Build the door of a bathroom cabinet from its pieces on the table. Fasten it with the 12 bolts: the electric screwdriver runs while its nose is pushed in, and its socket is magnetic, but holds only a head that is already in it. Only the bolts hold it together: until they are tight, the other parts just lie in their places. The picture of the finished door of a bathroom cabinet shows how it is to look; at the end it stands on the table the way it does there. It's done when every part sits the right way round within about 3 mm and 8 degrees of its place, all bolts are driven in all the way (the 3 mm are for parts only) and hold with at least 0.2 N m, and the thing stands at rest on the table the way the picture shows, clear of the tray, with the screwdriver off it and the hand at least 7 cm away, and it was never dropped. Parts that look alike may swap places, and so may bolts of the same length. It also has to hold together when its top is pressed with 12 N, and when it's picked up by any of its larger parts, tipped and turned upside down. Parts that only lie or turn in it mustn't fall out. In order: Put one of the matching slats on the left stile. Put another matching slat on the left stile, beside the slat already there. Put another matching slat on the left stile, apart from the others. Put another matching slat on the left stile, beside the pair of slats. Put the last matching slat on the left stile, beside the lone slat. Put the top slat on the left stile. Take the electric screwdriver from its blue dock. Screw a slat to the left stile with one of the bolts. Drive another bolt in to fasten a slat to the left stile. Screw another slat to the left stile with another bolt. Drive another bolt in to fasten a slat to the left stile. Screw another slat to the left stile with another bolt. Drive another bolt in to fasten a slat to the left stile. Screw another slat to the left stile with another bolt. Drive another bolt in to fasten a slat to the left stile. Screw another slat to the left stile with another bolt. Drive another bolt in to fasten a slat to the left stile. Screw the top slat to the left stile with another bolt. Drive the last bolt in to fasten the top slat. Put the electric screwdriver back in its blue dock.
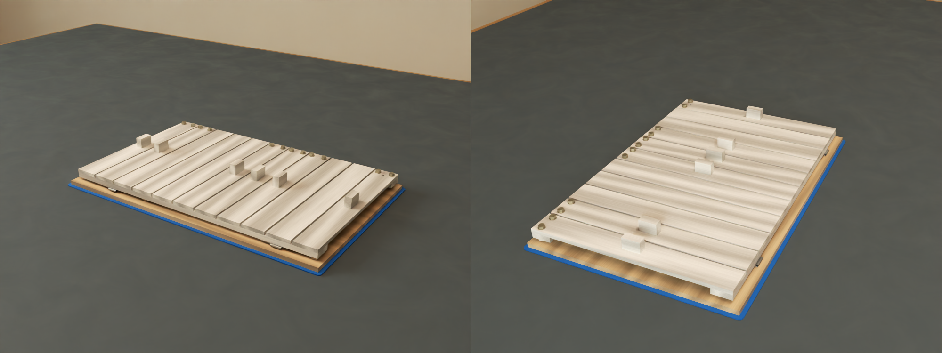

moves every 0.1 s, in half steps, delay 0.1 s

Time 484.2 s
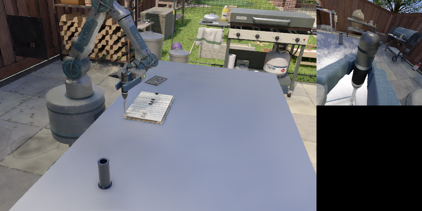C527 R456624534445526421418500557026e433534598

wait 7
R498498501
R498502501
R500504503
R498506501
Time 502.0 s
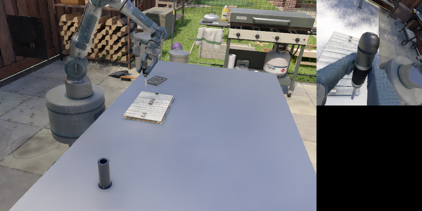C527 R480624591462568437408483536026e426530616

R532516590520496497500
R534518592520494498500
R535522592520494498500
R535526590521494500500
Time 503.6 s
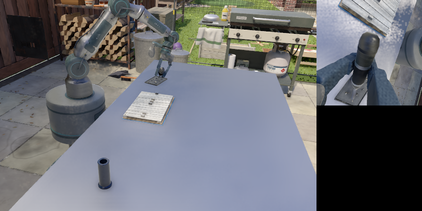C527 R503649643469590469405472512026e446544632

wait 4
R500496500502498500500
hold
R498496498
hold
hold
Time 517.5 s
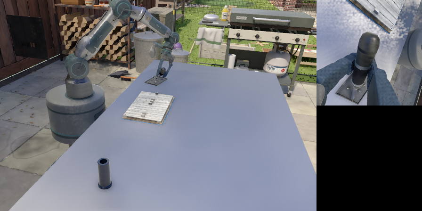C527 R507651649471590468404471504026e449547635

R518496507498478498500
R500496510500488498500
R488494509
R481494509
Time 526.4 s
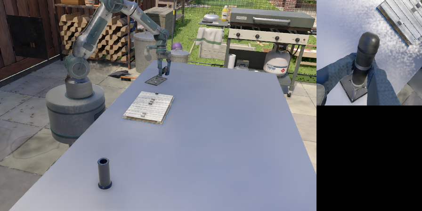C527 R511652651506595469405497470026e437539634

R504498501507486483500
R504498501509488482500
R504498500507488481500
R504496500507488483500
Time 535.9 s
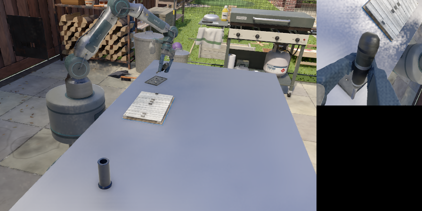C527 R509644651479590463405472485026e445545636

hold
hold
hold
hold
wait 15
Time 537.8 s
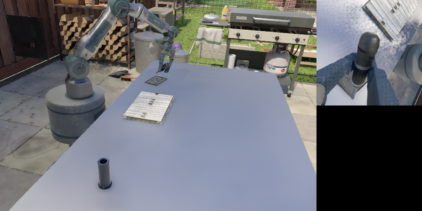C527 R509644651479590463405472485026e445545636

hold
hold
hold
hold
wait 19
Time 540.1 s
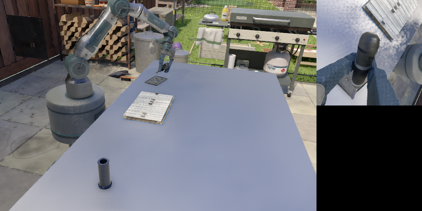C527 R509644651479590463405472485026e445545636

hold
hold
hold
hold
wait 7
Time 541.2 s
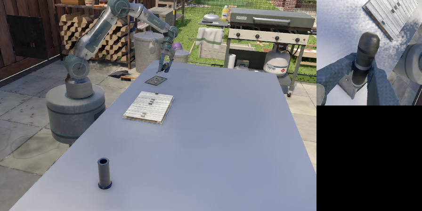C527 R509644651479590463405472485026e445545636

hold
hold
hold
hold
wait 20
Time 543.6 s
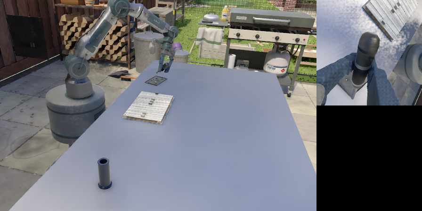C527 R509644651479590463405472485026e445545636

hold
hold
hold
hold
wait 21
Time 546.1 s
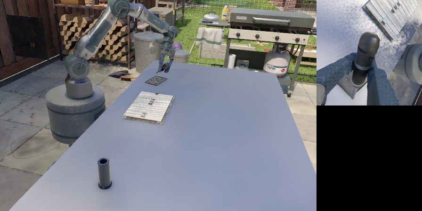C527 R509644651479590463405472485026e445545636

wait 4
R494486497498502500500
R489474491494506497500
R476464474488510495500
R465458451484514495500
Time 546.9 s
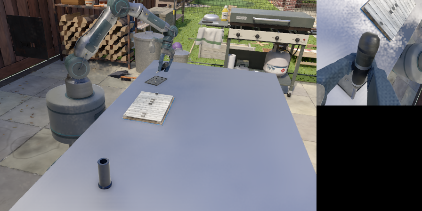C527 R508642650479590461405472488026e444544636

R456456428480516495500
R450456413478518495500
R446462404478518496500
R445464402478518497500
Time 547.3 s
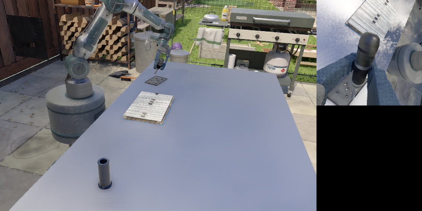C527 R500635637477585452403475502026e437538631

R445468401478516497500
R446468403478516498500
R450474406480516499500
R453478406482516499500
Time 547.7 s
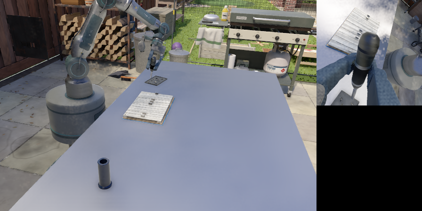C527 R489629617473577443404479517026e429532624

R456480407482514499500
R457478405480514500500
R458478405480514501500
R459478405482514501500
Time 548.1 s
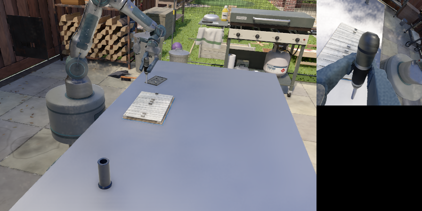C527 R480625598467569436406482530026e424529618

R459482406481514500500
R456486407481514500500
R455488408480514503500
R459488409480514504500
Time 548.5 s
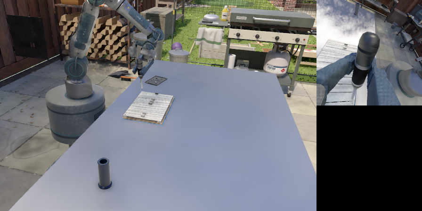C527 R472622579460561432410487541026e421528613

R463490411480514504500
R464494415479516503500
R466494416479516504500
R465492417478516506500
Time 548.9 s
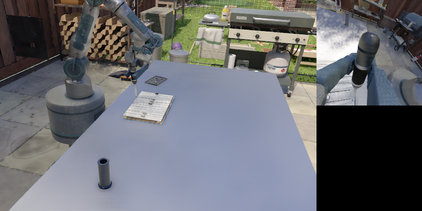C527 R464620560450550429416491553026e423528608

R465492420478516506500
R470496429477518508500
R479502446479518508500
R487508464481514508500
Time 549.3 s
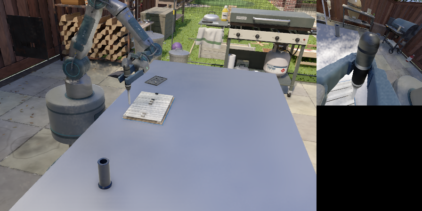C527 R457620544439536429423496564026e429531601

R493510482487510506500
R497512494491506502500
hold
hold
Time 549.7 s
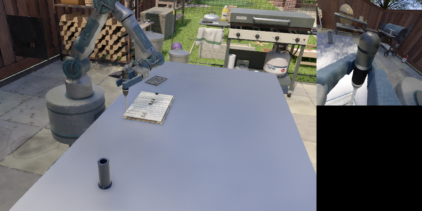C527 R456622539432526431429500570026e437535597

hold
R499498501
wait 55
R499500501
R500506503
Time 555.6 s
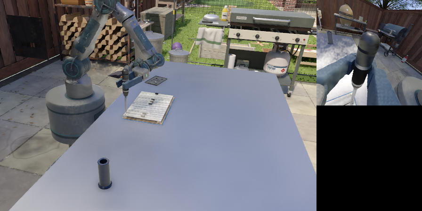C527 R456623539432526431429500570026e437536597

hold
hold
hold
hold
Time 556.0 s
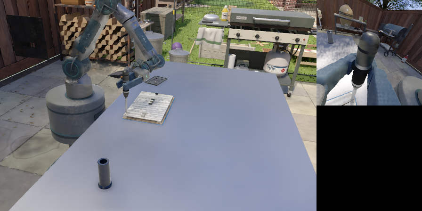C527 R456624539432526431429500570026e438536597

hold
hold
hold
hold
hold
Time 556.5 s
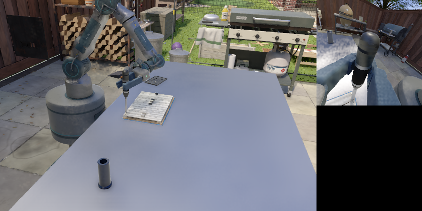C527 R456624539432526431429500570026e438536597

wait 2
R499500501
R499504501
R499506501
R499506501
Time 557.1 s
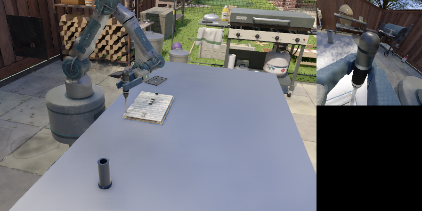C527 R456625539432526431429500570026e439537597

R497506500
R499508499
hold
hold
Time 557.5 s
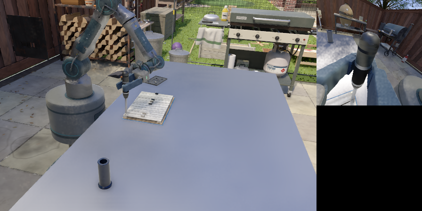C527 R456626539432526431429500570026e439537597

hold
hold
R499504501
hold
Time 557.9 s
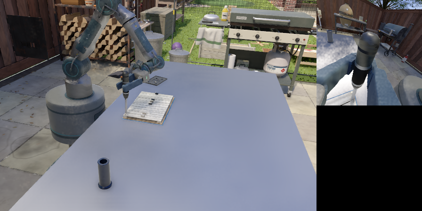C527 R456626539432526431429500570026e439537597

hold
hold
hold
hold
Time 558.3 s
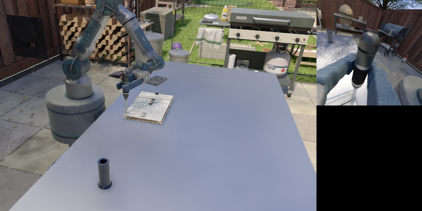C527 R456626539432526431429501570026e440537597

hold
R499504501
hold
R497502500
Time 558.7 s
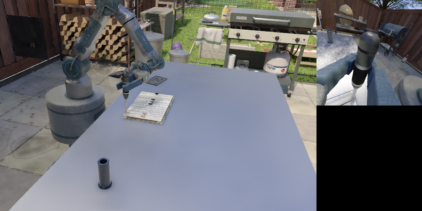C527 R456626540432526431429501570026e440537597

hold
hold
hold
R499504501
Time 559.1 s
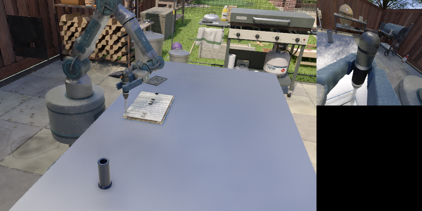C527 R456626539432526431429501570026e440537597

hold
hold
hold
hold
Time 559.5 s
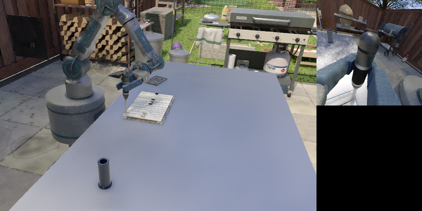C527 R456626540432526431429501570026e440537597

hold
R497504500
hold
hold
